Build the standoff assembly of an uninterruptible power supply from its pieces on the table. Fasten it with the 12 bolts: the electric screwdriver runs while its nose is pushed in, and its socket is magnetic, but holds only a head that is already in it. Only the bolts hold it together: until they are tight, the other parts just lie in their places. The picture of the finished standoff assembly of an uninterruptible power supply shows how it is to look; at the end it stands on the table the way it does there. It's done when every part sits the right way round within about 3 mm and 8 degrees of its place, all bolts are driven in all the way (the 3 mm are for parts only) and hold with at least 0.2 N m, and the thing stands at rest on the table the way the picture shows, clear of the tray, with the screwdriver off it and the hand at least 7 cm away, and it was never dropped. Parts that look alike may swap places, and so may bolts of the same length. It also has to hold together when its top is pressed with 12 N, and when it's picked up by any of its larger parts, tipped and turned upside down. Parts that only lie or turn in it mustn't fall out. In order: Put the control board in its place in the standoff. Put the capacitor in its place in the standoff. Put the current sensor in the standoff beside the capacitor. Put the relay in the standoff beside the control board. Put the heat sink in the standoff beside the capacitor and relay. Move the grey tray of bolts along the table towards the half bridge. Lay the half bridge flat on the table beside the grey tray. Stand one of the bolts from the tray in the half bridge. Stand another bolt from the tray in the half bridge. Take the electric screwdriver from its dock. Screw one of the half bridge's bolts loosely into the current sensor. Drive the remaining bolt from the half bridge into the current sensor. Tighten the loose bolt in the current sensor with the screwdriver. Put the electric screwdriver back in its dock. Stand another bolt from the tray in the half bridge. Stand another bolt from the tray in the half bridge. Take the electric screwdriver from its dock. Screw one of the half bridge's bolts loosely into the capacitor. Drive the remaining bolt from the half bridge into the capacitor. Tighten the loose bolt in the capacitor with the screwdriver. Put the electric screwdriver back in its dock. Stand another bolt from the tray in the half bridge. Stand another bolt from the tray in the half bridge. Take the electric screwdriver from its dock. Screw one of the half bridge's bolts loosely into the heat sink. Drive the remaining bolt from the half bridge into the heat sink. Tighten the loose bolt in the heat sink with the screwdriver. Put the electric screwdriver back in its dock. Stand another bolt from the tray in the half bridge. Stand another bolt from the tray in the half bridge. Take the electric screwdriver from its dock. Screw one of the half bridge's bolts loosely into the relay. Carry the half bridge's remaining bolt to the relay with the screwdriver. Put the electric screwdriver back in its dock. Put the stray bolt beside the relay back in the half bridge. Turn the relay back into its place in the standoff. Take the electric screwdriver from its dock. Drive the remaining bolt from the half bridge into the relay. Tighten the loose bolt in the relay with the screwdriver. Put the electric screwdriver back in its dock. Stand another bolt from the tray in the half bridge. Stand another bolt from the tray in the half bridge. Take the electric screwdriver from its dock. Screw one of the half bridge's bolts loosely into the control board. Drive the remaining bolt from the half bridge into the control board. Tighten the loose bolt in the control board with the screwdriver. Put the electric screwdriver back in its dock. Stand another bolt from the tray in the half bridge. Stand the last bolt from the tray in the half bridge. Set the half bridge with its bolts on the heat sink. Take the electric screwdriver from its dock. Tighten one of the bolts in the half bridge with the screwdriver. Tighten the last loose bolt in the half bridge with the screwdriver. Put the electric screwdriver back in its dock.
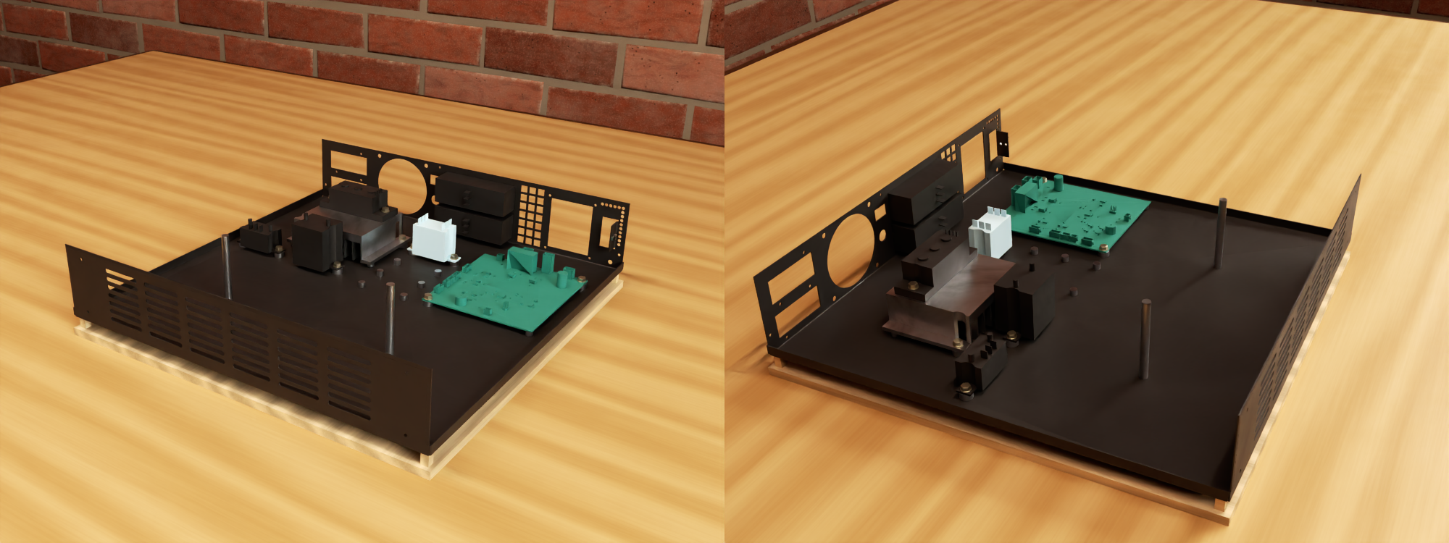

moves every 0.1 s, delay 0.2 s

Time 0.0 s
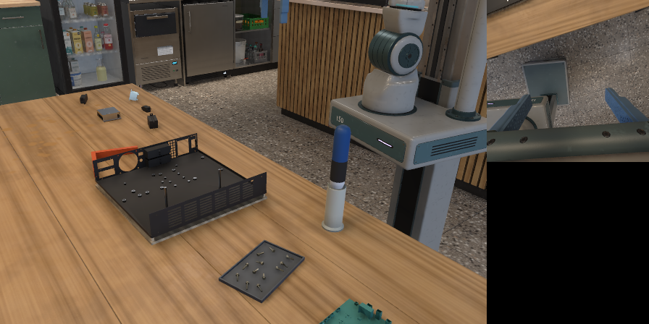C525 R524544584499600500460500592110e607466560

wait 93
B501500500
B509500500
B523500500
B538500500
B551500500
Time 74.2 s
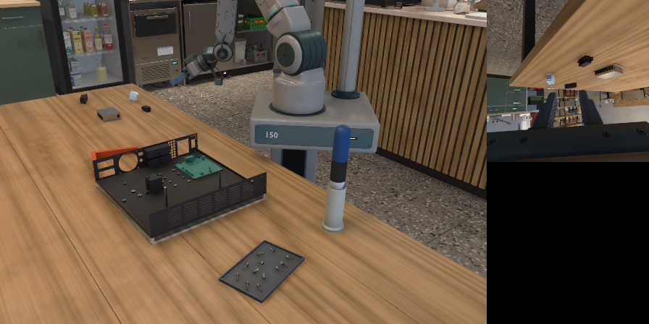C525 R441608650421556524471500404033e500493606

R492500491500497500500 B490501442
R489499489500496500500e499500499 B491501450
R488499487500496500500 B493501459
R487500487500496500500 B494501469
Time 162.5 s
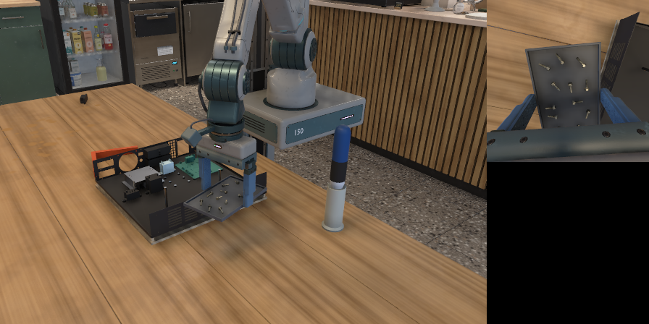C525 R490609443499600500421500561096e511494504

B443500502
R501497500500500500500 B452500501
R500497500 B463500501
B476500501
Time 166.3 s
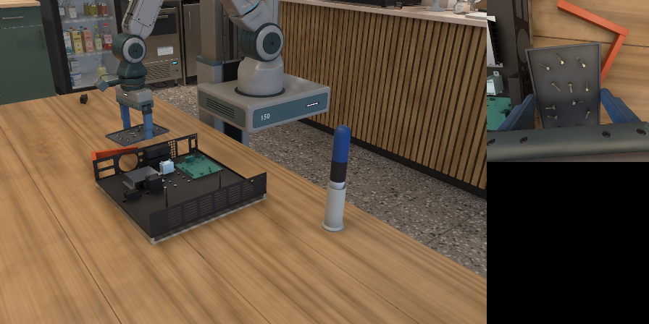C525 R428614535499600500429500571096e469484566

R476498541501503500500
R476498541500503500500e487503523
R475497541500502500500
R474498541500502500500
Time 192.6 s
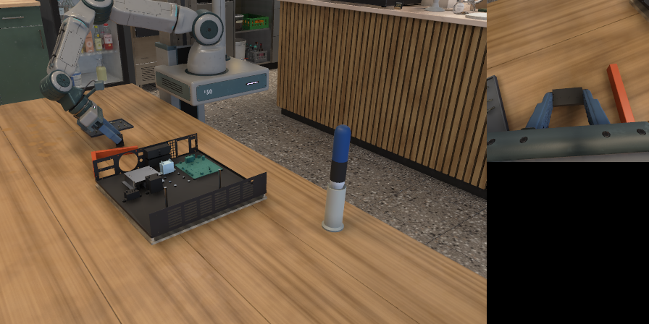C525 R406630564562576518528500404044e382539627

hold
R501502500
hold
hold
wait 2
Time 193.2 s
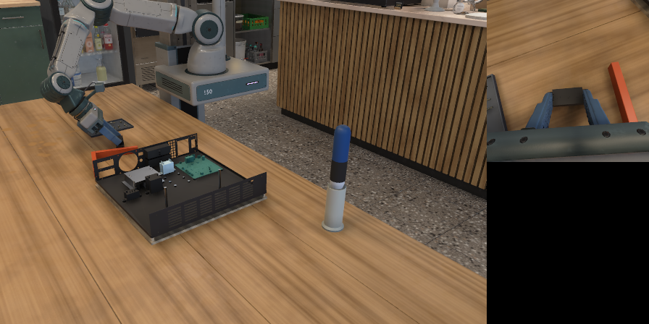C525 R406631564562576518528500404044e382540627

hold
hold
R501501500
hold
R501500500500500500514
R501500500500500500512
hold
R500499500
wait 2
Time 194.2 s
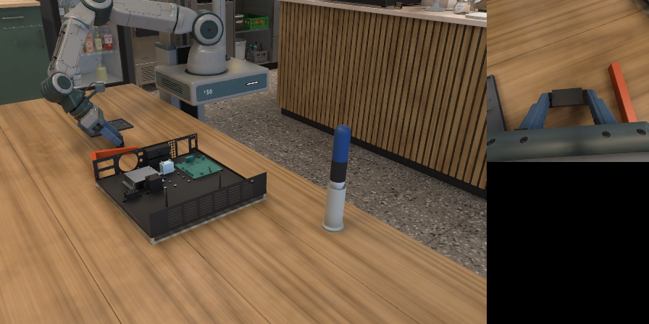C525 R406632564562576518528500404056e382540627

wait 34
R500499500
R500495500
R500489500
R500480500
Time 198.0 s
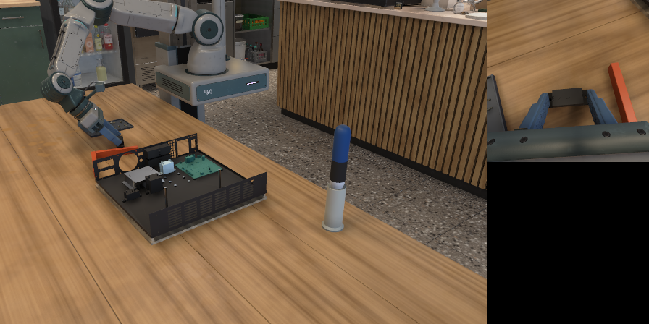C525 R406631564562576518528500404056e382540627

R500471500e502484507
R500462499
R500459499
R500465499
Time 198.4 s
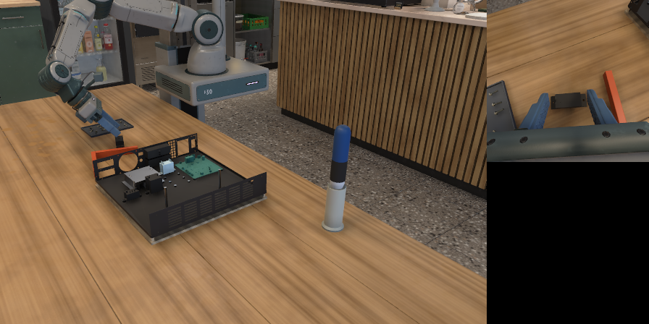C525 R406622564562576518528500404056e383535629

R500477500
R500489500
hold
hold
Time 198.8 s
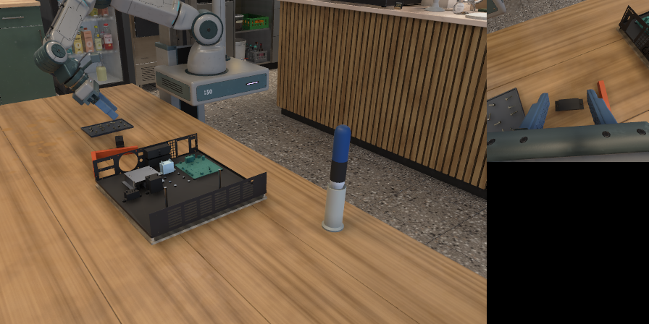C525 R406610563562577518528500404056e385527631

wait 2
B503500500
B510500500
R500500500 B522500500
B534500500
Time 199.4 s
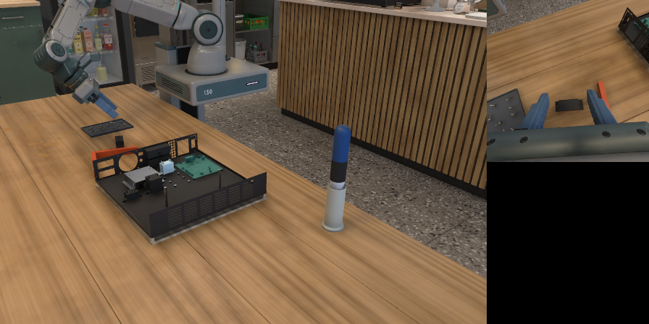C525 R406609563562576518528500404056e385527631

B545500501
B554500501
R501500499 B562500500
B567500500
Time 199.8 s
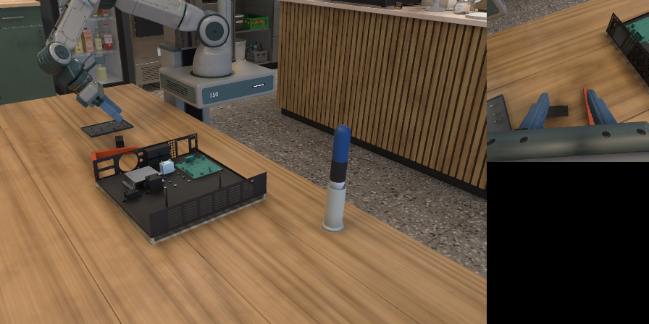C525 R413609553562576518528500404056e392527621

R500500500 B570500500
B570500500
B569500500
B566500500
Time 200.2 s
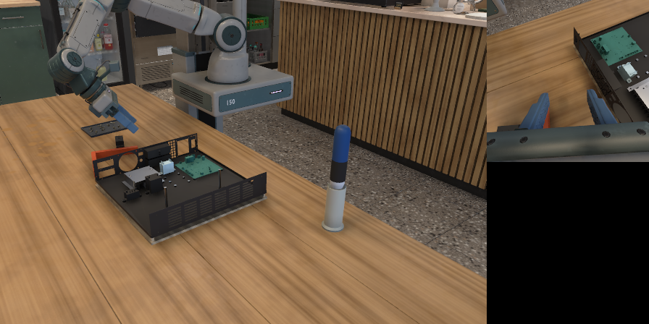C525 R427609534562576518528500404056e408527600

R500500500 B560500500
B552500500
B543500500
B533500500
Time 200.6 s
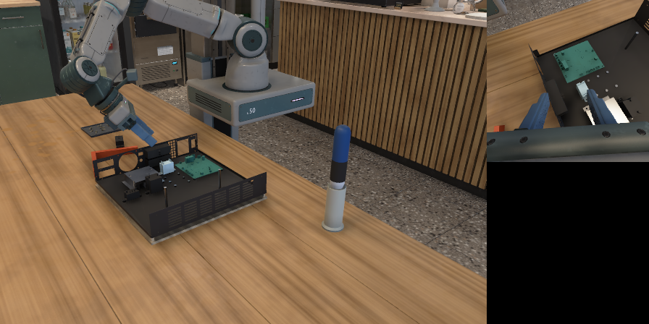C525 R443609512562576518528500404056e424527578

B521500500
B509500500
hold
hold
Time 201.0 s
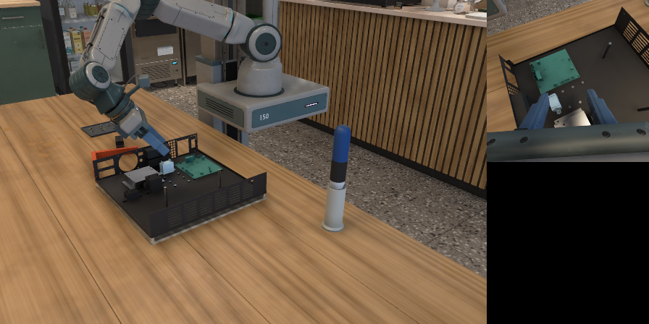C525 R453609498562576518528500404056e432527566

hold
hold
hold
hold
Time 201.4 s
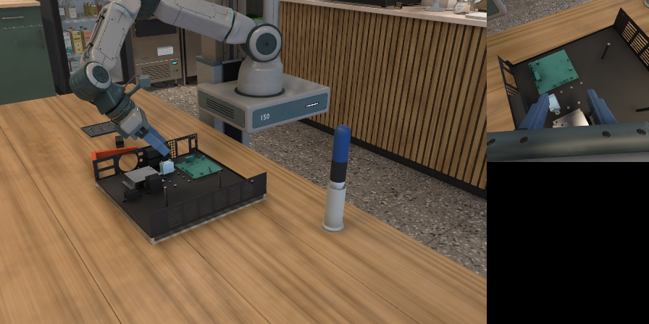C525 R453609498562576518528500404056e432527566

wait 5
R500500501500500500503
R497499506499503503500
R492499513498507506489
R484497527498512512500
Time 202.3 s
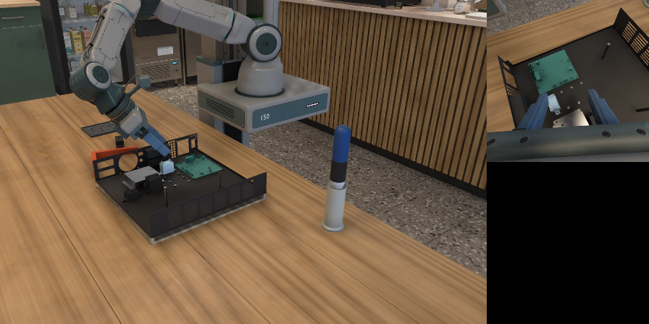C525 R453609498562576518528500404059e432527566

R477497538497517517495
R473496545498521521500
R471496548499522522496
R470498548501522522500
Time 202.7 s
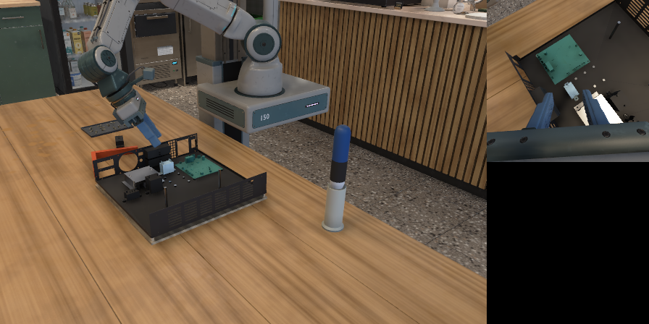C525 R446608510548587504509500400043e435515579

R469500549503522522500
R469501550505522522500e537462514
R470500551506522521495
R470500553508522521500
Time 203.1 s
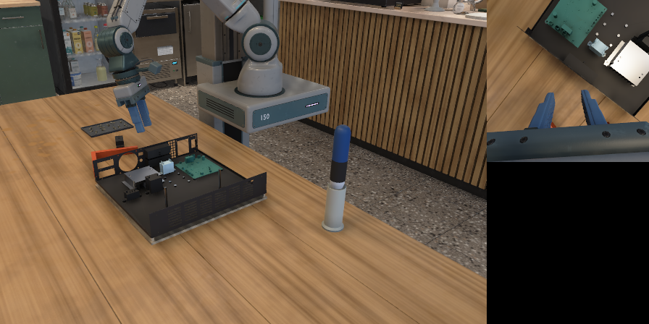C525 R435608527523597495481500402039e448494593

R471499554510522520500
R473498553512522519500
R473497555513523518495
R473497556515523518500e510496481
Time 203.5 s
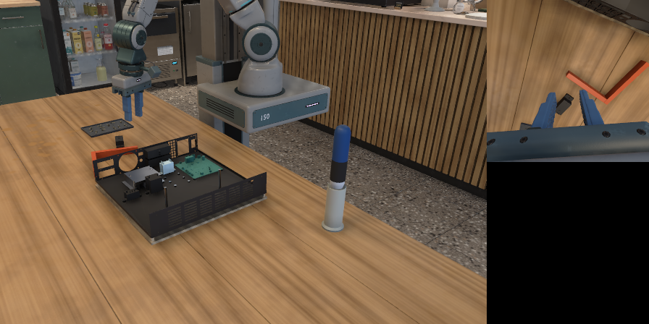C525 R421608552490599505448499415034e462483592

R473499556516522517497
R473503554517521515500
R475508552518521513495
R477515550518520511500
